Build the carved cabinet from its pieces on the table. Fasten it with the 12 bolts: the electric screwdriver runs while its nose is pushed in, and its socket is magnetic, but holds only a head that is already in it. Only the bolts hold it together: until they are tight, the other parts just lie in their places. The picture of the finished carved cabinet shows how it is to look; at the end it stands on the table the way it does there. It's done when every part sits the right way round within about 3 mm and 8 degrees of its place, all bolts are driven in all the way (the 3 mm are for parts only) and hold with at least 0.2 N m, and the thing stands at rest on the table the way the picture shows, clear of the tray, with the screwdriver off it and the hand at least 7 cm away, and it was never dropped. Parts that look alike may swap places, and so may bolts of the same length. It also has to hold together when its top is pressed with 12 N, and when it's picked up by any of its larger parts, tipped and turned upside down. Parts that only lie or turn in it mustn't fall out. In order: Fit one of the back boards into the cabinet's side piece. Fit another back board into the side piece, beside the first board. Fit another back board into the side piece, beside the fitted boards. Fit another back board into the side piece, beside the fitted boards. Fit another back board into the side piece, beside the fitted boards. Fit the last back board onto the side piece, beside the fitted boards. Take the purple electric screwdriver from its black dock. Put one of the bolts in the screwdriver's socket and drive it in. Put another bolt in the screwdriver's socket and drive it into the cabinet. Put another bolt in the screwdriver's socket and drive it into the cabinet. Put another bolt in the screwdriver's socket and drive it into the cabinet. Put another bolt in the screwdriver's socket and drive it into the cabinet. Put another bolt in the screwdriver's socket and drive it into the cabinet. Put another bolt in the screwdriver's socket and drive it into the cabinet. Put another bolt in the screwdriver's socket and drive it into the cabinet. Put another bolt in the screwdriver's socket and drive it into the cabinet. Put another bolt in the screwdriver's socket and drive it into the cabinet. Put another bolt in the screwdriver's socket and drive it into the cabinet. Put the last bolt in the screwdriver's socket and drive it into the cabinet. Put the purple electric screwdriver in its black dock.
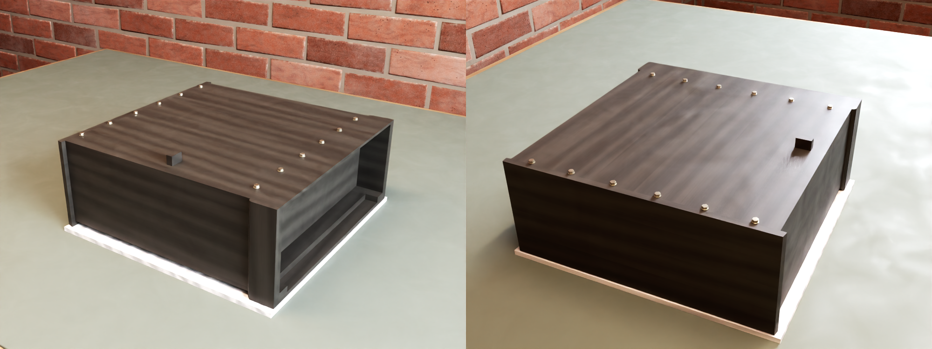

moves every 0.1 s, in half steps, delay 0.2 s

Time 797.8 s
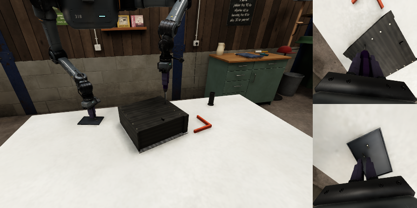C527 R386641480498600502473502404012e323545531 L510578473499600498464498407027e538467527

hold
hold
hold
L500508500
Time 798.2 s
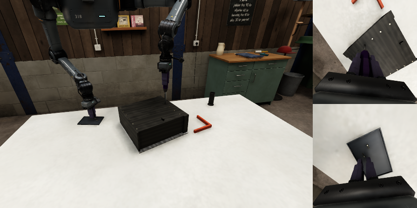C527 R386641480498600502473502404012e323545531 L510578473499600498464498407027e538467527

hold
hold
hold
hold
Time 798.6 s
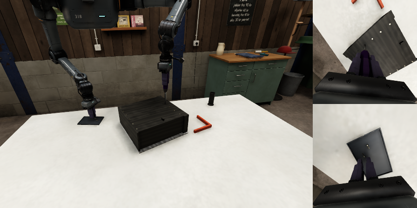C527 R386641480498600502473502404012e323545531 L510578473499600498464498407027e538467527

hold
hold
hold
hold
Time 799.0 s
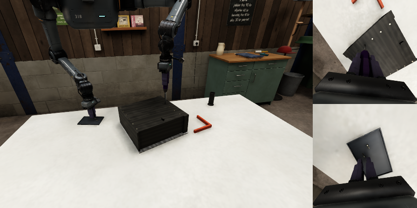C527 R386641480498600502473502404012e323545531 L510579473499600498464498407027e538467527

L500508500
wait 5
L500502500
L500498500
L500496500
L501492502
L500488500
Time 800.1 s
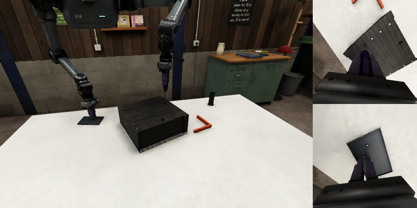C527 R386641480498600502473502404012e323545531 L510578473499600498464498407027e538467528

L500480500
L502478499
L500478500
L500478500
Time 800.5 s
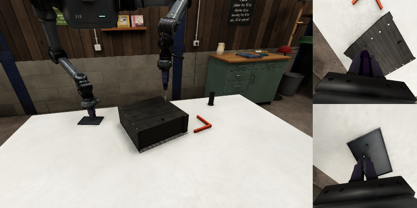C527 R385641480498600502473502404012e323545531 L510575473499600498464498407027e538466529

L500480500
L500484500
L500488500
L500490500
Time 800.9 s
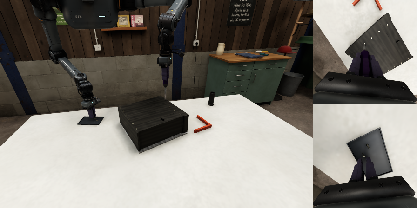C527 R385641480498600503473502404012e323545531 L510571473499600498464498407027e538465531

hold
L501496497
hold
L500498500
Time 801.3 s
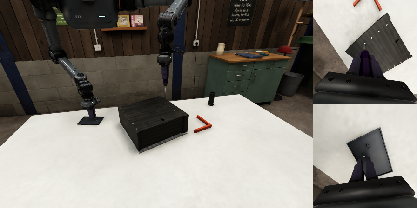C527 R385641480498600503473502404012e323545531 L510569473499600498464498407027e539464531

hold
hold
hold
hold
hold
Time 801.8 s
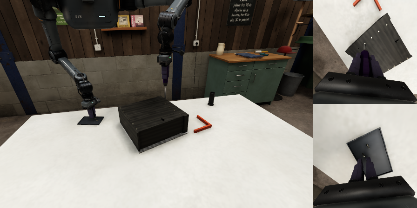C527 R385641480498600502473502404012e323545531 L510569473499600498464498407027e539464531

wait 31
R500496500
R502482499
R505470496501496504507
R509472489501488516500
R513478481502480527500
R515488474505474534500
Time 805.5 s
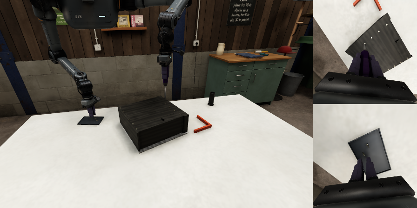C527 R386637480497600503474502403012e322545531 L510569473499600498464498407027e539464531

R515500474505474536500
R514512479505478530500
R510520486504486520500
R505522496503494510500
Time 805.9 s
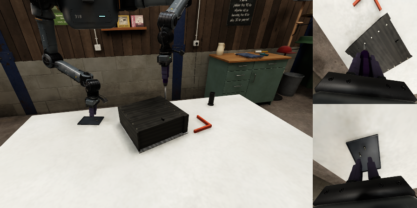C527 R388635475473596502492500400019e326548509 L510569473499600498464498407027e539464531

R500520500
hold
hold
R502500499
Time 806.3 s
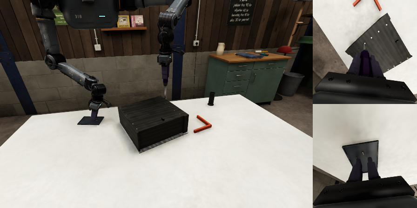C527 R389639473464593502498502400019e333549504 L510569473499600498464498407027e539464531

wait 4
R500500500500500500491
R502502499500498500500
R502504499500494500500
R502504499500494500500
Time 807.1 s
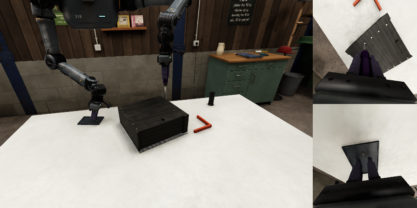C527 R389640473464593502498502400019e333549504 L510569473499600498464498407027e539464531

R502506499500494500500
R502508499500494500500
R502508499500496500500
R502506499
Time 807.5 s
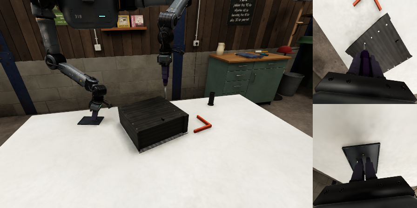C527 R390641473464593501503502400010e334549504 L510569473499600498464498407027e539464531

R502506499
R500506500
R499506498
R499506498
